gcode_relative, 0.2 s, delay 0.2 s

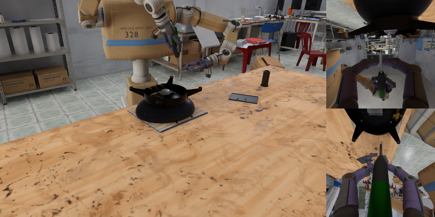R 370 101 291, -14 47 -87, -94 -35 -4, 26, tips 0 -22 146, 0 21 146. L 360 165 181, 17 -97 -18, 99 17 0, 6, tips 0 11 130, 0 -11 131. Base. Camera 1479 -299 542, -86 26 -43, 29 96 0

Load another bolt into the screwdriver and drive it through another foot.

T1 G91 G1 X-0.3 Y1.3 Z0.0 A0.0 B0.0 C0.0 S11.6
T2 G91 G1 X-0.3 Y1.5 Z0.5 A0.0 B0.0 C0.0 S5.7
M100 (base) 0.9 -5.4 0.7
